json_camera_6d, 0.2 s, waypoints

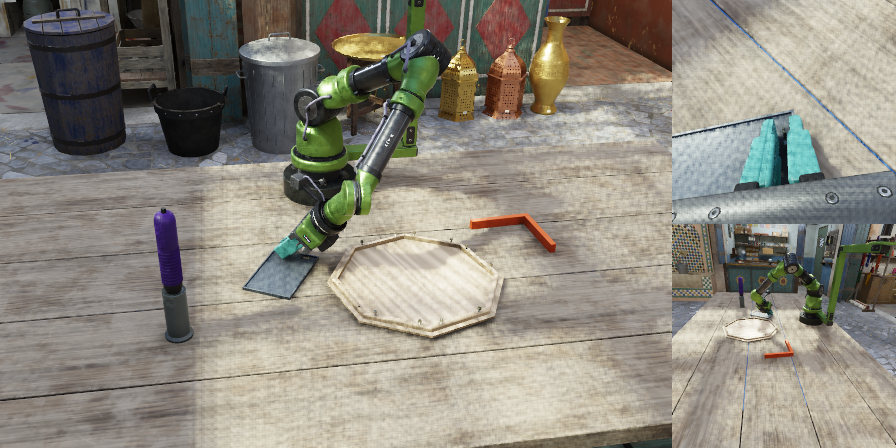R -100 47 1410, -62 43 66, 41 -54 74, 13. Camera 1527, 1 -87 -50
{"arm": {"position": [-0.100, 0.047, 1.410], "rotation": [-0.668, -0.727, -0.158, 0.412, -0.539, 0.735], "gripper": 0.013}}

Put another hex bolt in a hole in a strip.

{"arm": {"position": [-0.100, 0.047, 1.411], "rotation": [-0.669, -0.727, -0.157, 0.412, -0.537, 0.736], "gripper": 0.000}}
